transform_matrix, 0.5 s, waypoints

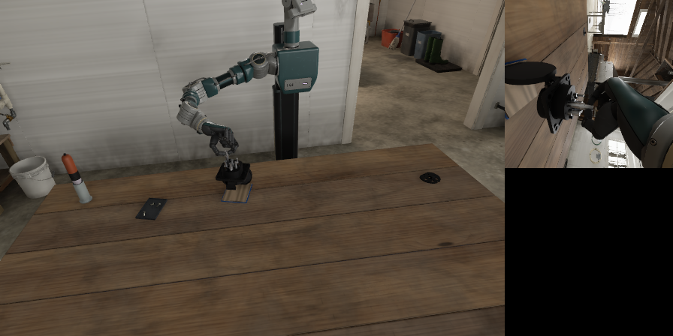R 628 -363 185, 79 12 -60, -5 99 12, 0, tips 17 35 106, 19 56 107, 7 45 63, -10 43 56, -22 42 51. Base. Camera 1582 -343 761, -83 6 -56, 11 99 -6
matrix: -0.606 -0.053 0.794 0.628 0.065 0.991 0.116 -0.363 -0.793 0.122 -0.597 0.185; gripper: 0.000; thumb: 0.017 0.035 0.106; index: 0.019 0.056 0.107; middle: 0.007 0.045 0.063; ring: -0.010 0.043 0.056; little: -0.022 0.042 0.051
base: 0.000 0.000 0.000

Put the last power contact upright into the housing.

matrix: -0.655 -0.055 0.753 0.627 0.027 0.995 0.096 -0.364 -0.755 0.083 -0.651 0.173; thumb: 0.019 0.041 0.103; index: 0.020 0.050 0.104; ring: -0.010 0.043 0.057; little: -0.021 0.042 0.052
